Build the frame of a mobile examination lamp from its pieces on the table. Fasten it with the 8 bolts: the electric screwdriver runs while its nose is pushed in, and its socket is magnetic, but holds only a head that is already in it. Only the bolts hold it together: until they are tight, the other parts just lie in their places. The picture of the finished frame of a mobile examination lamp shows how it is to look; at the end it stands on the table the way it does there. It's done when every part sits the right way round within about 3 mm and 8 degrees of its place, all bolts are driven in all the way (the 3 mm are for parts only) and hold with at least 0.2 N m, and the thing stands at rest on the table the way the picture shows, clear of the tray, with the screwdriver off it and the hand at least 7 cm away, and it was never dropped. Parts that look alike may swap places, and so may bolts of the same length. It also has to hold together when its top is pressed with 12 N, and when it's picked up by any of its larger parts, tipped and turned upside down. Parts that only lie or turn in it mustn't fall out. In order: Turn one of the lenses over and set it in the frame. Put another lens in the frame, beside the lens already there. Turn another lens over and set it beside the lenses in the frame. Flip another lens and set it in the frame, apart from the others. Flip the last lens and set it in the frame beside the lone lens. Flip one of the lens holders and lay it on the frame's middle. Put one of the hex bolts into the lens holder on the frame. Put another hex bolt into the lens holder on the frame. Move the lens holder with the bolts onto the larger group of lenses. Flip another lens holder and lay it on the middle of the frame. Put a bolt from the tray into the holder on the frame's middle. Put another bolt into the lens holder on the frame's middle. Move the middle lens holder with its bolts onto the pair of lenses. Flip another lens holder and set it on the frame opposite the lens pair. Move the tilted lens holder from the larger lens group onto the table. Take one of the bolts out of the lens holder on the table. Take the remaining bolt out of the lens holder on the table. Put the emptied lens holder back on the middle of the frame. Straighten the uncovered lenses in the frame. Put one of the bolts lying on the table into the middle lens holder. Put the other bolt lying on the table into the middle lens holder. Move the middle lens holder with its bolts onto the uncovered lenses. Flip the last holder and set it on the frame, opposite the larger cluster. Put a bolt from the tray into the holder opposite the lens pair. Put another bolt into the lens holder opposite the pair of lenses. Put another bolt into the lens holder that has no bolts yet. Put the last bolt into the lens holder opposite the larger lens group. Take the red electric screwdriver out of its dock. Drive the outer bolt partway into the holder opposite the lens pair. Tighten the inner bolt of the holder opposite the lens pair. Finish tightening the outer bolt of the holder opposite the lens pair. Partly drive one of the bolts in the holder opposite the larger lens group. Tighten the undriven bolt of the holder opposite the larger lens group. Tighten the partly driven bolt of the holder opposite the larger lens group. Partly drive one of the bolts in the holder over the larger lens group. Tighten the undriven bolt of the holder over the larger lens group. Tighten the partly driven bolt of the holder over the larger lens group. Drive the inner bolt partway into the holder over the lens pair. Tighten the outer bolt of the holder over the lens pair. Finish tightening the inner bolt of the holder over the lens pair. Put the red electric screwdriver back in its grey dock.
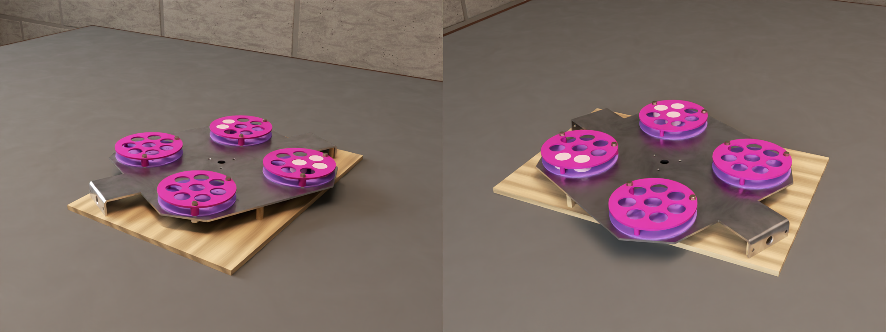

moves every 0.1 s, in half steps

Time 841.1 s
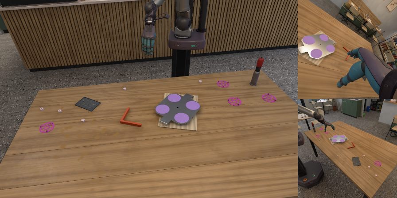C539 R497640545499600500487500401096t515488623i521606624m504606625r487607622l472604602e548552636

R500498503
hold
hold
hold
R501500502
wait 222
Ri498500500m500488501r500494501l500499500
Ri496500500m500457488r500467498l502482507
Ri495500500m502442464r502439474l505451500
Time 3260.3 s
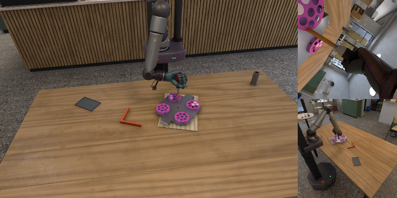C539 R548676496571516432569504573000t536562603i520535572m505534571r491531566l478531561e511581535

hold
Ri501511483r500510486l502510489
R498504501
hold
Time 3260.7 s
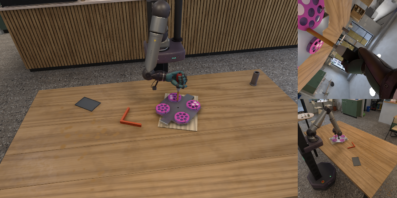C539 R548676496571516432569504573000t536562603i520535572m505534571r491531566l478531561e511581535

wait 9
Ri501511484
Rr499510485
hold
hold
hold
hold
hold
hold
hold
hold
R500502503
R500500503
R498498504
R496492505
R496488505
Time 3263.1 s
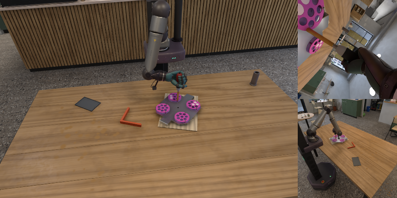C539 R547676496571516432569504573000t536562603i520535572m505534571r491531566l478531561e511581535

R496482505
R498476504
R498468504
R499470508
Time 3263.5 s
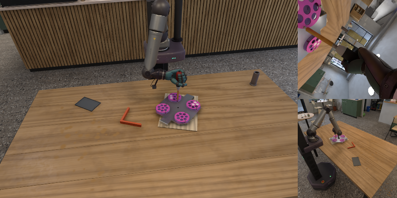C539 R547673496571515432569504572000t536562603i520535572m505534571r491531566l478531561e511579537

R500474517
R502482533i500511484
R505492555
R508500573e508488519
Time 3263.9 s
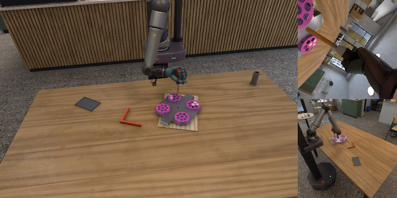C539 R547670499571515432569504572000t536562603i519535572m505534571r491531566l478531561e511576540

R510506582500498500500
R511508576
R510506562r500510486
R506504543
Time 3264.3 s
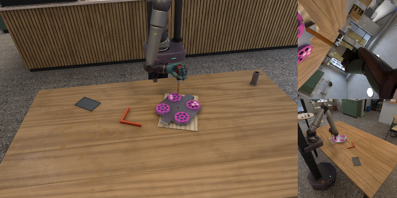C539 R549671512572514432569504573000t536562603i519535572m505534571r491531566l478531561e512574542

R503502525
hold
hold
Ri501511484
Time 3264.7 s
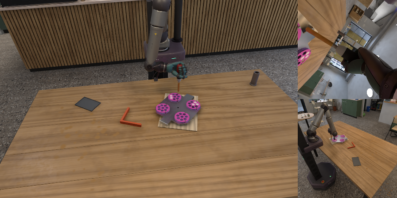C539 R550671515572514432568504573000t536562603i520535572m505534571r491531566l478531561e512574542

hold
hold
hold
hold
hold
Rr499510486
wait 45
R497500500501500502500
R495504496
R494508495
R493512493
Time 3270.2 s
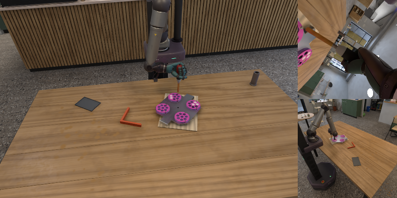C539 R549672514572515432568504573000t536562603i520535572m505534571r491531566l478531561e512575541

R494512495
hold
R497504500
hold
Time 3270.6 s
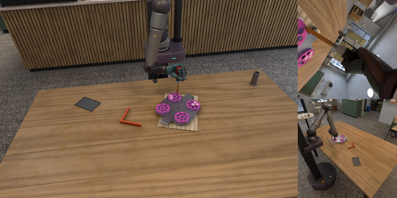C539 R549674513572515432568504573000t536562603i520535572m505534571r491531566l478531561e511577540

Ri500512485
Rl501510489
hold
hold
hold
hold
hold
Ri501511484
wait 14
Rr500510485
Rl502510488
hold
hold
Rl502510489
hold
hold
hold
hold
R500500500r499510486
hold
R503502500
